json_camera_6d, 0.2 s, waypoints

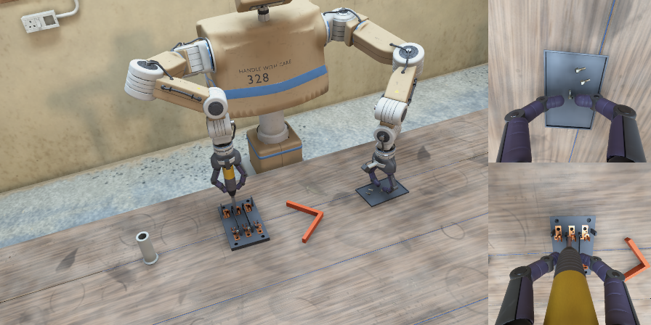R -41 79 1368, 13 79 60, 97 -22 9, 26, tips 0 -22 146, 0 20 146. L 462 89 1448, 11 78 61, -48 -49 72, 14, tips 0 15 130, 0 -15 130. Base. Camera 1025, -12 -78 -61
{"right": {"position": [-0.041, 0.079, 1.368], "rotation": [-0.202, -0.573, 0.794, 0.971, -0.224, 0.085], "gripper": 0.026, "thumb": [0.000, -0.022, 0.146], "index": [0.000, 0.020, 0.146]}, "left": {"position": [0.462, 0.089, 1.448], "rotation": [-0.868, 0.377, -0.323, -0.483, -0.495, 0.722], "gripper": 0.014, "thumb": [0.000, 0.015, 0.130], "index": [0.000, -0.015, 0.130]}, "base": [0.000, 0.000, 0.000]}

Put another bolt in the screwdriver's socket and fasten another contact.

{"right": {"position": [-0.040, 0.084, 1.372], "rotation": [-0.192, -0.577, 0.794, 0.972, -0.225, 0.071], "gripper": 0.012, "thumb": [0.000, 0.000, 0.137], "index": [0.000, -0.012, 0.130]}, "left": {"position": [0.462, 0.088, 1.448], "rotation": [-0.868, 0.377, -0.323, -0.483, -0.495, 0.722], "gripper": 0.014, "thumb": [0.000, 0.016, 0.130], "index": [0.000, -0.015, 0.130]}, "base": [0.000, 0.001, 0.000]}
